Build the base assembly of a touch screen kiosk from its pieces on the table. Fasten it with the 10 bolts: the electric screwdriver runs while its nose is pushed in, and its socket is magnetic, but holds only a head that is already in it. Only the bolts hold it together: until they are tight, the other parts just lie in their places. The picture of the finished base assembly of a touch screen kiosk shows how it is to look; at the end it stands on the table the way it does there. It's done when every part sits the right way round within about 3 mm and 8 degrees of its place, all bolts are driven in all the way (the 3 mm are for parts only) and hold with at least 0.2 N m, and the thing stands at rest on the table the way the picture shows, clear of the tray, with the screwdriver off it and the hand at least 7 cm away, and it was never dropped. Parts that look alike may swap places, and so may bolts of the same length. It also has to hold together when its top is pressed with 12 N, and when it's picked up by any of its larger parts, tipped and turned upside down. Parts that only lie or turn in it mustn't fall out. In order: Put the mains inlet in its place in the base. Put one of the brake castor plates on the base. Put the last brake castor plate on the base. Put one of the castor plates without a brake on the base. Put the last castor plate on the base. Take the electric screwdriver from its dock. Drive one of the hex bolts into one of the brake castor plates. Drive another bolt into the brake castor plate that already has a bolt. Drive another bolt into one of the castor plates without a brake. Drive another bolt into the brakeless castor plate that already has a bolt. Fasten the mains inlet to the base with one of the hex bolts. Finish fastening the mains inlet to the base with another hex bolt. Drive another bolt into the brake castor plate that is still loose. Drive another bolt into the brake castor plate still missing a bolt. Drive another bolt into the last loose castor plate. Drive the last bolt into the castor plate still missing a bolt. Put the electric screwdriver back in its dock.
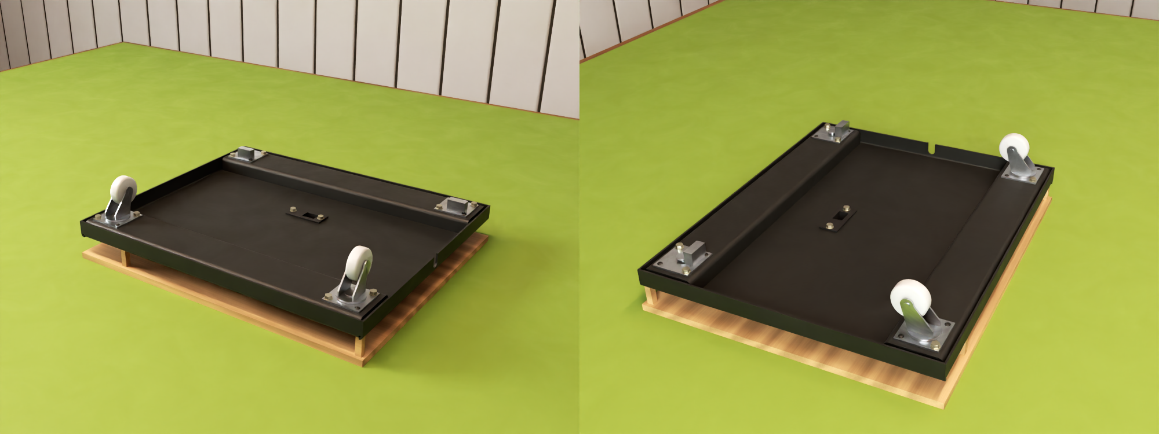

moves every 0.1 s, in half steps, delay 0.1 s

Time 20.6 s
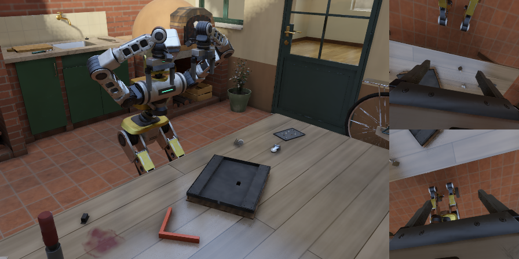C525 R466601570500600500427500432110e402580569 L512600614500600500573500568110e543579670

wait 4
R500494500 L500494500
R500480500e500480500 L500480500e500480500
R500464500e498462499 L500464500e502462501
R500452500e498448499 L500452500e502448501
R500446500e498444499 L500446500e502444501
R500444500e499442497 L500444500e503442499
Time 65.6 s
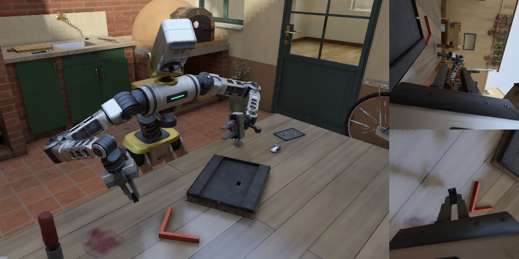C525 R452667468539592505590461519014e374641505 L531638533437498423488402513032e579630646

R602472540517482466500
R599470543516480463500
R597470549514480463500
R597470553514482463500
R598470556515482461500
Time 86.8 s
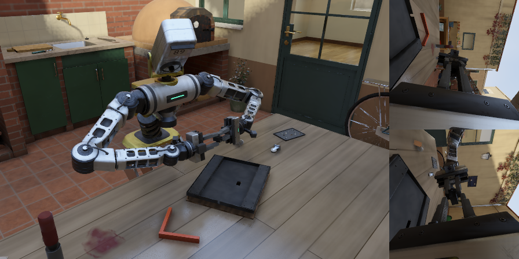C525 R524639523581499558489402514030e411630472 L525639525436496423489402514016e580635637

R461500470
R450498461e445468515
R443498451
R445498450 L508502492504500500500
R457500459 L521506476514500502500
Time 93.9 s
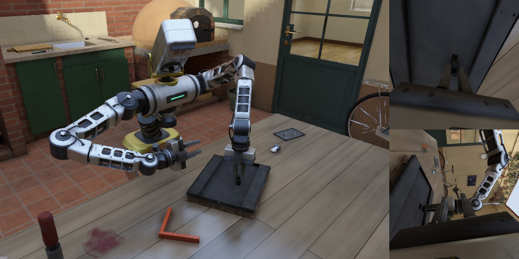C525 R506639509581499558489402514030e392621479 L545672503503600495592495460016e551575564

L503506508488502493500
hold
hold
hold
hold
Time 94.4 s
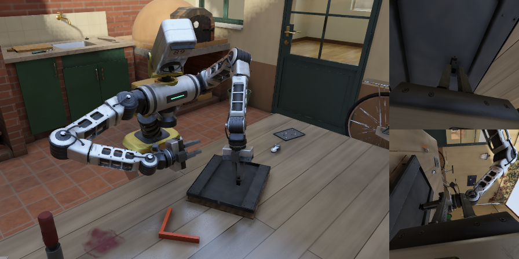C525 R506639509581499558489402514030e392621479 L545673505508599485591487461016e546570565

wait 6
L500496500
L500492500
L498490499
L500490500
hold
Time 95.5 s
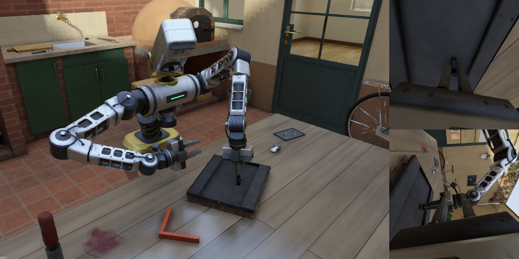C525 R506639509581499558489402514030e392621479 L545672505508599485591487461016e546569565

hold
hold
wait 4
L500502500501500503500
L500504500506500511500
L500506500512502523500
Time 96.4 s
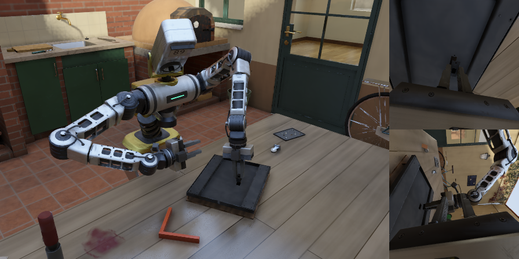C525 R506639509581499558489402514030e392621479 L545672505507599486591488461016e547569566

L502510501514504532500
L502512505515504537500
L500510504509502524500
L499508502503500508500
L498506499
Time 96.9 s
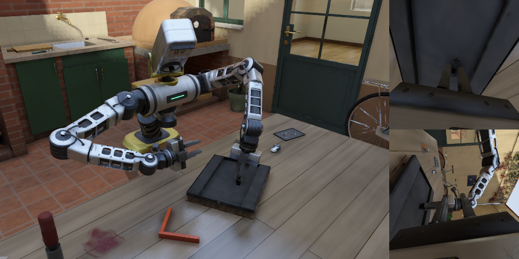C525 R507639509581499558489402514030e392621479 L546674505482598497590515458016e560581568

L501508498
L501508498
L500508500
L502506501
L502504501
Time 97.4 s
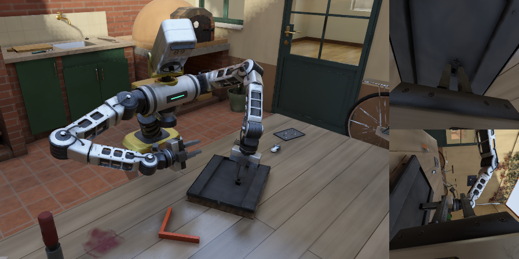C525 R506639509581499558489402514030e392621479 L546676505482598497590515459016e560582567

L504504502
L506506502
L507506503502500496500
L507506503501500492500
L506506502503500488500
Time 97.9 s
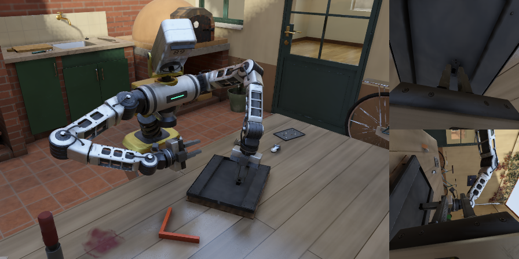C525 R506639509581499558489402514030e392621479 L546676505483598497590514459016e560583567

L504508502504498486500
L504504502502500486500
L503502503502500486500
L504502502503498484500
L504504502504498486500
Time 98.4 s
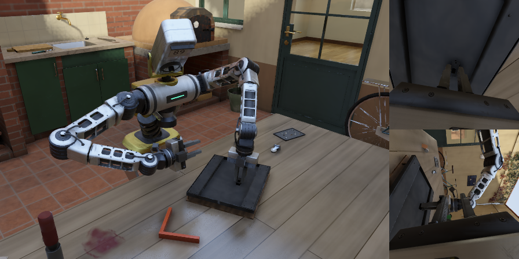C525 R506639509581499558489402514030e392621479 L546677505494600499592505460016e555580564

L504504502502502490500
L502502501502504496500
L502502501
L502504501
L502502501501498498500
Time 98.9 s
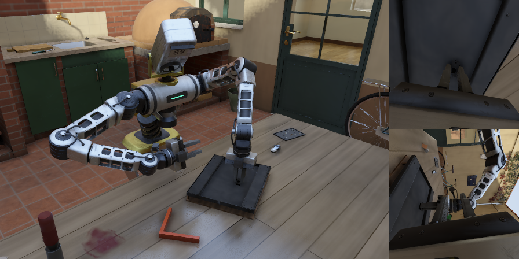C525 R506639509581499558489402514030e392621479 L546678505499600500591501459016e552579562

hold
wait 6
L500502500
hold
L500504500
L500506500
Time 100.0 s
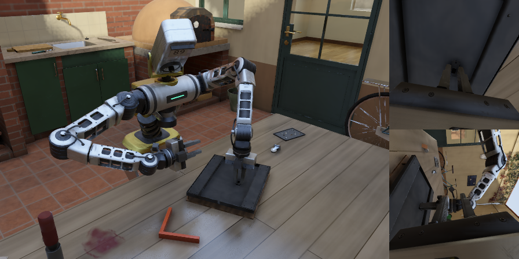C525 R506639509581499558489402514030e392621479 L546678505499600500592501460016e551579562

L500506500
L500504500
L500504500
L500506500
L502506501
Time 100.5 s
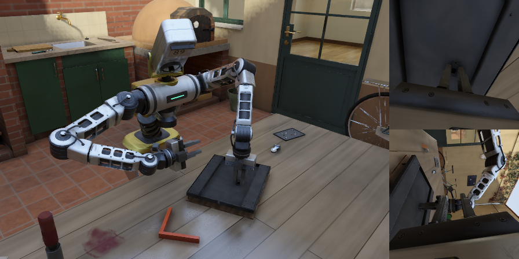C525 R506639509581499558489402514030e392621479 L546679505499600500592501460016e551580562

L502506501
hold
L502508501
L500500500
hold
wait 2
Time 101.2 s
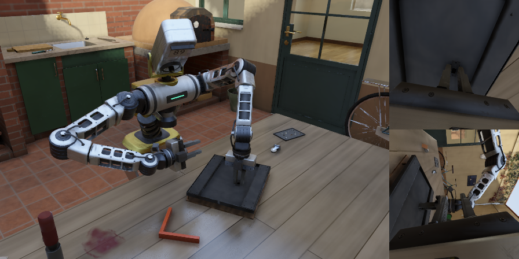C525 R506639509581499558489402514030e392621479 L546680505500600500592501460016e551580561

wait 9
L500500500500500500515
L500500500500500500512
hold
hold
hold
L502494501
L502484501
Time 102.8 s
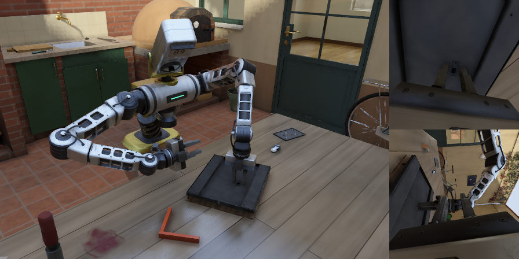C525 R506639509581499558489402514030e392621479 L546680505499600500592501460028e551580561

L502464501
L501448498
L500446500
L500452500
L500470500
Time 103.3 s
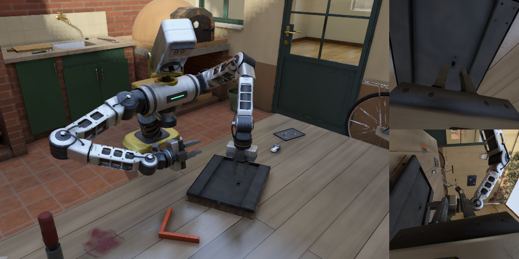C525 R506639509581499558489402514030e392621479 L546669505500600500592500460028e551574565

hold
hold
hold
L500500500
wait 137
R498500499 L497500497 B498500493
R489500495500504500500 L490500489500504500500 B496500481
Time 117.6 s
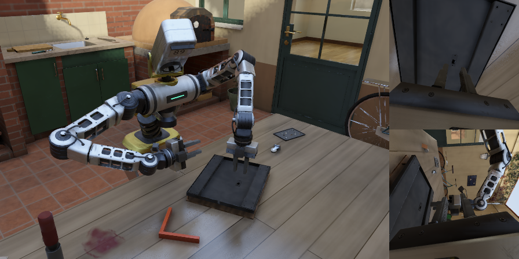C525 R506639509581499558489402514030e392621479 L546666505499600500592501460028e551572566

R477500488500508500500 L476500479500508500500 B493500466
R467500485500510500500 L466500471500512500500 B490500452
R464500487500512500500 L462500471500512500500 B487501441
R465498491500512500500 L462498475500510500500 B485501433
R472498494500508500500 L468498481498508499500 B484501429
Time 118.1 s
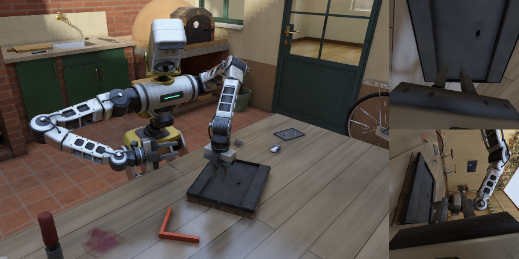C525 R482639504593499536493402516030e369617498 L520666491499600501579501438028e540575553

R480500496500506500500 L476500489498506500500 B484501427
R490502498 L487502494500504500500 B485501429
R500500500 L498500498 B486501434
R510500501500498498500 L510500503500498500500 B488501443
R518500500500494500500 L524500506500494500500 B490501453
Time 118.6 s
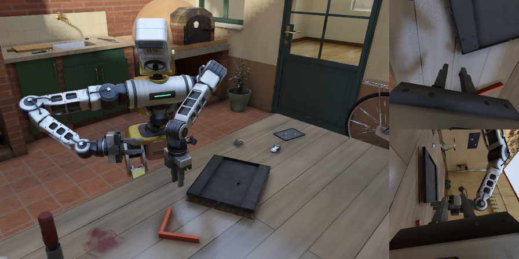C525 R451639509600499507498402518030e341613538 L483666486500600501557501418028e519577540

R526500499500492500500 L534500507500492500500 B493500466
R534500496500490500500 L543500509500490500500 B496500481
R538500496500488500500 L547500510500488500500
R538500498500488500500 L547500509500488502500
R528500497500492500500 L535500508500492502500
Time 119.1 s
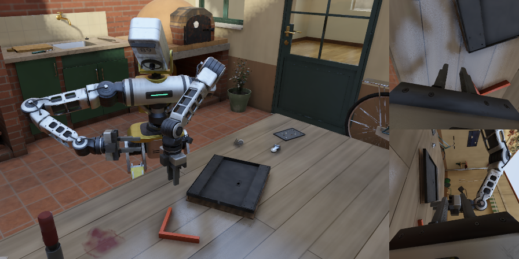C525 R451639512600499508497402518030e338619547 L483666488500600501557501418028e518574539

R514500499500496500500 L519500506500496500500
R506500499
hold
R500500500 L500500500
hold
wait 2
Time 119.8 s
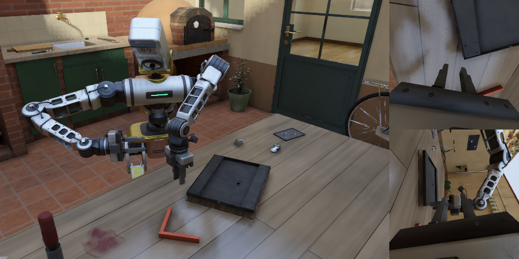C525 R454639512599499510497402518030e340621542 L487666489499600500560501420028e522572540

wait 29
R495502494500500504509
R484510480505502514500
R468520461508506523509
R454530445512510535500
R443536434517512544500
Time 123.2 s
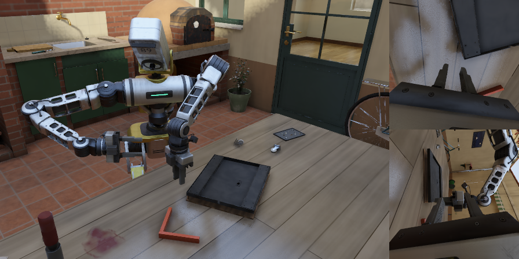C525 R451641507599508509506401514048e339619543 L487666489499600500560501420028e522572540

R436538426519514550500
R434538423517516550500
R432536423517518550500
R432534423515522549500
R430534423513524549500
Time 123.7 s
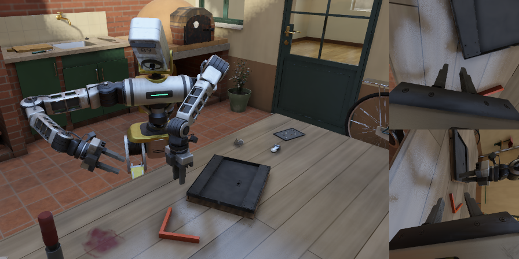C525 R435650490589545501545411498048e339615542 L487666489499600500560501420028e522572540

R430534425513524549500
R428534423513526549500
R428534423509528547500
R428534423507528548500e530486457
R428534425507530548500
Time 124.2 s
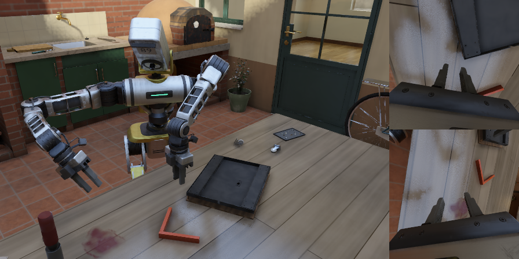C525 R414660467556582491578444472048e345613533 L487666489499600500560501420028e522572540

R430530423503530546500
R430530425501530546500
R428530425499530546500
R430528427498530542500
R439524434496526539500
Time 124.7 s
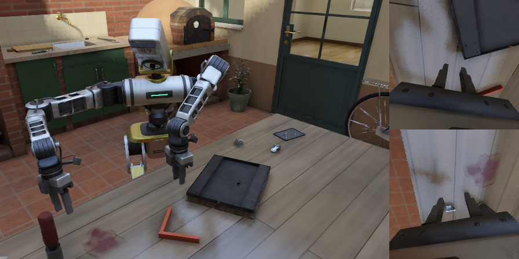C525 R394668446513598484583480447048e356611520 L487666489499600500560501420028e522572540

R450520445495522533500
R466514459497516524500
R479512474498510516500
hold
R500504498498500502500
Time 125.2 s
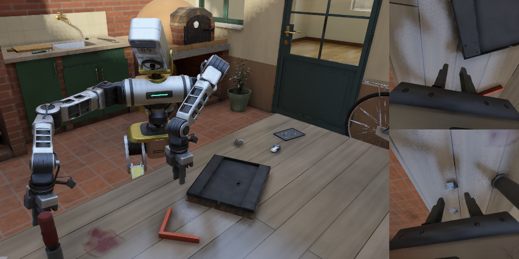C525 R382672433484597482574500432048e369611511 L487666489499600500560501420028e522572540

hold
hold
hold
R500500500
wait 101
R500506500
R500516500
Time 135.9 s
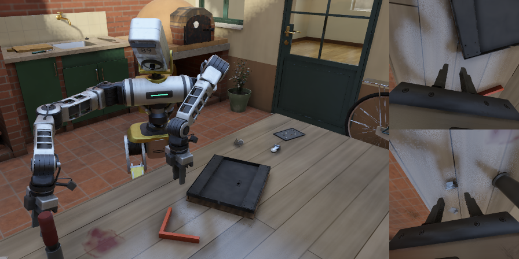C525 R382672433483597481574500432048e369611511 L487666489499600500560501420028e522573540

R500528502
R498534502500498500500
R498532502
R498526500
R500520498
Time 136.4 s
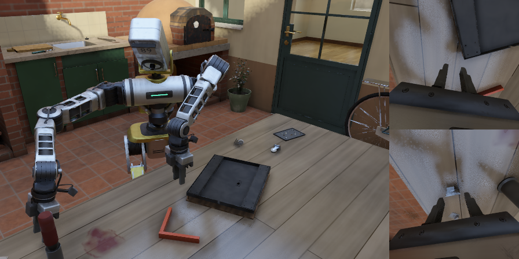C525 R382679433483597481574500433048e369614511 L487666489499600500560501420028e522573540

R500514500
R500510500500500500460
R500504500500500500460
R500500498500500500460
R500500500500500500490
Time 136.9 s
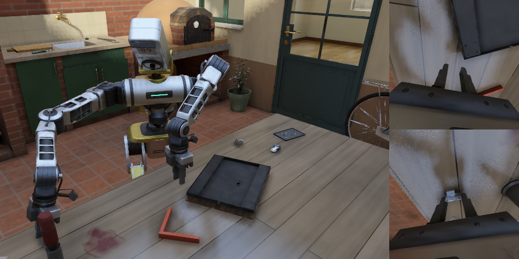C525 R382683433483597481574500433033e370616511 L487666489499600500560501420028e522573540

R500500500500500500490
R500500500500500500490
hold
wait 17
R500492500 L503498492500508502505
R500480500 L507492475498522504500
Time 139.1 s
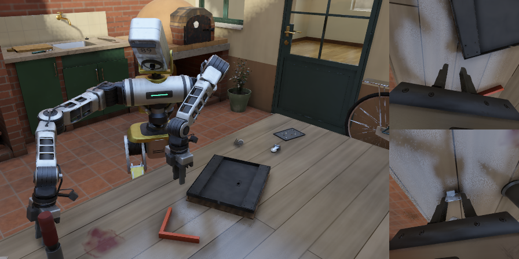C525 R382683433483597481574500433033e370616511 L487666489499600500560501420028e522573540

R513466507502502496500 L513486454497540506500e531532487
R534456519505504485500 L519480436495558509500e546558479
R560456534505508475500e479476512 L523478427493570509500e542568477
R579466548509512467500 L523476429491574509500
R592472555512512461500 L518474438489576509503
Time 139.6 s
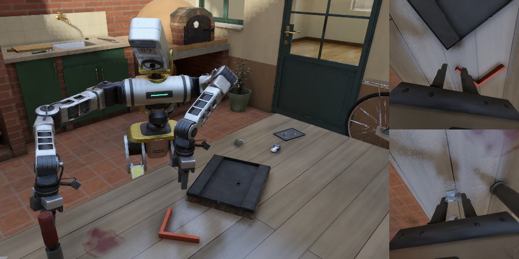C525 R386675435489598483573496431033e367612513 L490662478493600499528501404033e530584536

R596474556514512458500 L514474444487576509500
R598472556516514458500 L513474452485576510496
R599472558518514460500 L512474461483576510500
R597472558518512460500 L509476469483576508500
R597470558518512460500 L506476477481574506500
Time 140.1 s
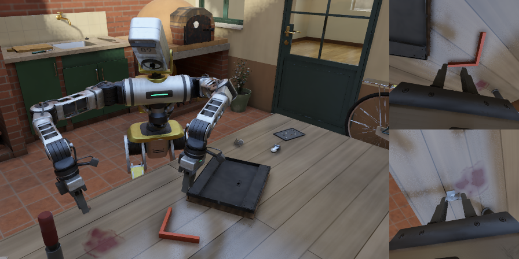C525 R411667450523597493559480422033e361612516 L495655463482598496460489409032e529594532

R594468556520512460500 L505474485479574506500
R594468552522512461500 L506474495477574506500
R596470552522510461500e500508500 L502474504477574506500
R596470556522508463500 L499472510475572507500
R595468558524508463500 L498472518473572507500
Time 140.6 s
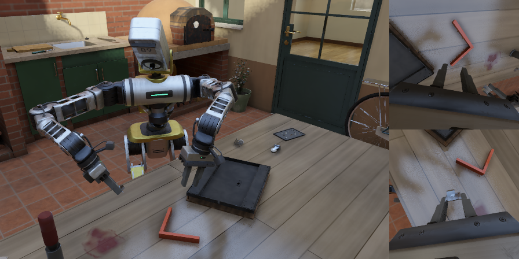C525 R437658465556583505542477412033e360614518 L497648459472596493413472460032e531595533

R596466556524508463500 L497472526470572505500
R596466552524508463500 L494474537470570505500e557482526
R594466554526506463500 L491474545468570505500
R592466555526504465500 L489474551466570506500
R588468553527502467500 L488472560466568504500
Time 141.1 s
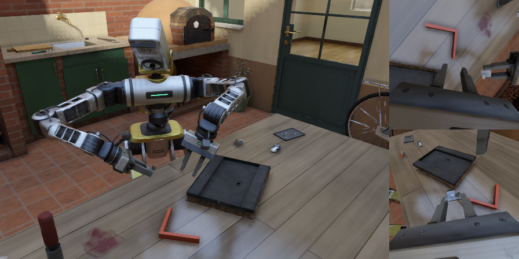C525 R465649482582554517528488405033e363620516 L495640467460591490413467537032e546592539

R577472548523502471500 L487472568466566504500
R558478536518502476500 L484474576464566504500
R537484522512500485500 L484476574466560504500
R515492508505500493500 L483480568470552501500
L486486556476540501500
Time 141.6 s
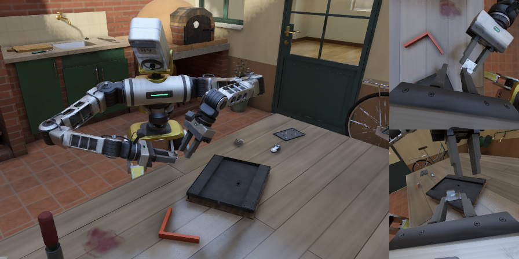C525 R483642493593530524525500403033e369627514 L491633486451586487454487588032e562592550

L490490543484528502500
R500502500 L495494527490518501500
Le505494506
L498500502
hold
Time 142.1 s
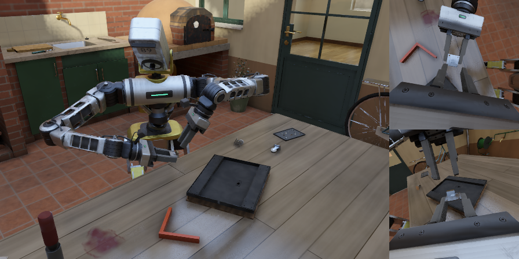C525 R484642493593529524524500403033e369627514 L489630495447584486476501597032e567593555

hold
hold
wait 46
L496508498
L490518497502500500500
L483524496
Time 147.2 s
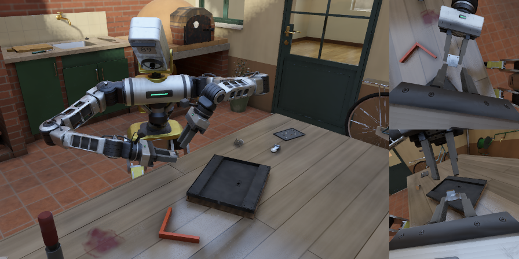C525 R484642493593529523524500403033e369627514 L489631495447584487476500597032e567592555

L483526494
L485524495
L490518497
L492512499
L496508498500500500468
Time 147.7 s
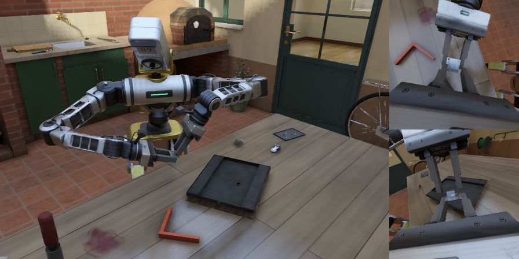C525 R484642493593529523524500403033e369627514 L485637494447584488476499597032e565595552

L498506500
hold
hold
hold
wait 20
R500498500500500500515
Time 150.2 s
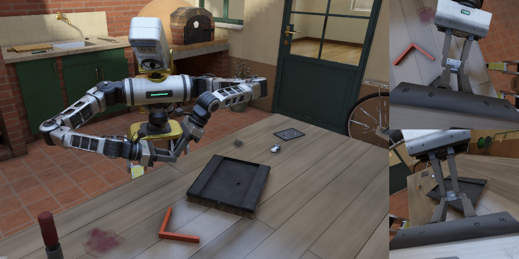C525 R484642493593529524525500403033e369627514 L484638494447584488476499597017e565595552

hold
hold
R492500499
R481498496
R465492492
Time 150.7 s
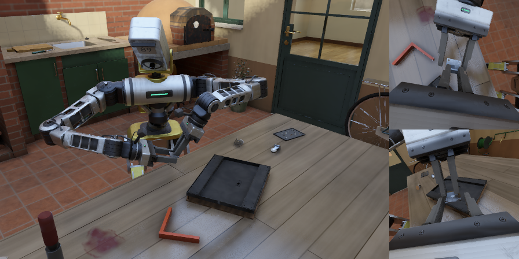C525 R483641493593529524525500403048e369627514 L484639494447584488476499597017e565595551

R450488487
R434488485
R424490482
R430494483 L508504495506490497500
R448498485 L521512490514478495500
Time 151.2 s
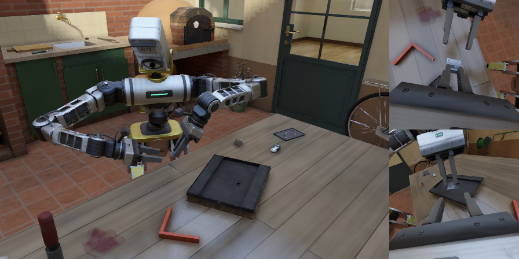C525 R469639489593529523524500403048e360625519 L484638494447584488476499597017e565595551

R471502493 L537520484521460492500
R490502497 L548528479527446489500
R498500500 L556530476529436487500
L560532474529432487500e488478499
L560532474527430487500
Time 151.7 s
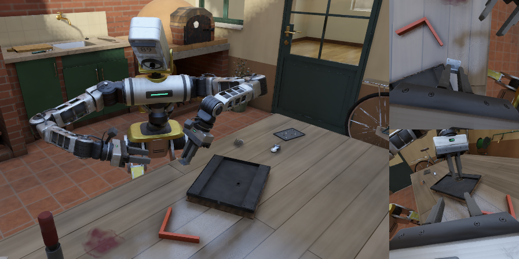C525 R461639487593529524525500403048e356624522 L494644490460591487440484578017e564593551

L560530474523428486500
L560528476520428484500
L558530478517426486500
L558530478513426487500
L560530476510426485500
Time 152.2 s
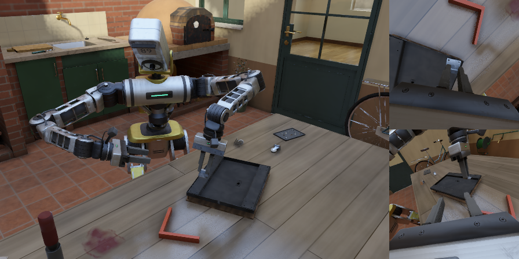C525 R461638487593529524525500403048e356625522 L510653483481597487403483519017e560588550

L560530476508426485500
L560532476505424485500
L560532478501424486500e478494484
L562530475496424484500
L560526476494426485500e484514484
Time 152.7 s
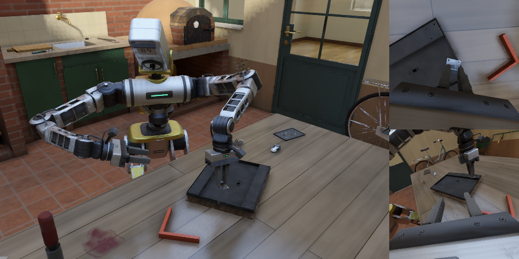C525 R461639487593529524525500403048e356625522 L525660477501599488410495457017e555588546

L558528478493430487500
L548524481491440489500e490524485
R500500500 L535518486491454489500e495526488
L519512494495474492500
L508504497498490498500
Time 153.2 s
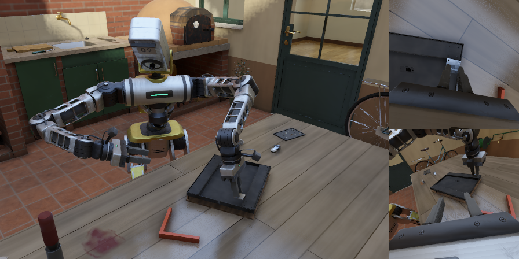C525 R461639487593529524525500403048e356625522 L541668471522597489456500410017e552593542

hold
hold
hold
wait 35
L504504500
L514508495
